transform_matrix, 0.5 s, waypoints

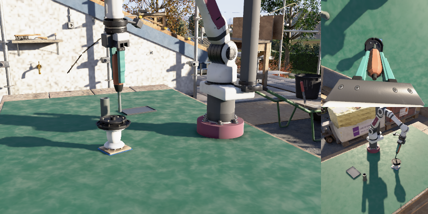R 387 51 233, -5 -15 -99, -30 95 -13, 29. Camera 615 1044 391, -33 -91 -24, -94 34 -1
matrix: -0.954 -0.297 -0.050 0.387 -0.286 0.946 -0.150 0.051 0.091 -0.129 -0.987 0.233; gripper: 0.029

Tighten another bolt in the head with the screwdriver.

matrix: -0.782 -0.624 0.000 0.376 -0.624 0.782 -0.004 0.042 0.002 -0.004 -1.000 0.231; gripper: 0.000
